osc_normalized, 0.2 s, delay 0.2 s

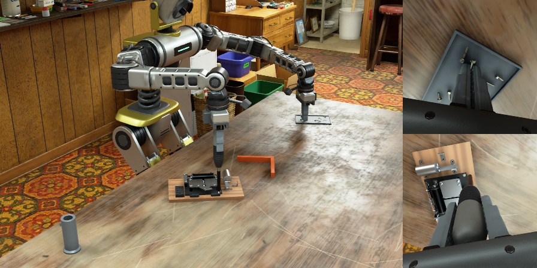R 497 -386 185, 2 0 -100, 64 -77 1, 32. L 469 380 15, 3 2 -100, -66 75 0, 2. Base. Camera 1278 -1694 853, -50 78 -38, 84 53 -2

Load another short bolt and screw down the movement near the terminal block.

[-0.001, -0.001, -0.013, 0.000, 0.000, 0.000, 1.00, 0.000, 0.000, 0.000, 0.000, 0.000, 0.000, 1.00, 0.000, 0.000, 0.000]
